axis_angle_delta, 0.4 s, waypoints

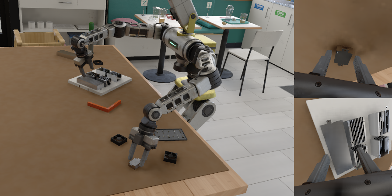R 536 -197 107, -33 -23 -92, -74 -53 40, 62. L 508 556 26, 30 16 -94, -47 88 0, 50. Base. Camera 938 1499 818, -38 -81 -44, -92 38 11

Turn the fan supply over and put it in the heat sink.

right position: 0.0 0.0 0.9; rotation: 0.23 0.96 -0.17 0.1
left position: 0.2 0.1 -0.5; rotation: 0.26 -0.91 -0.33 0.1
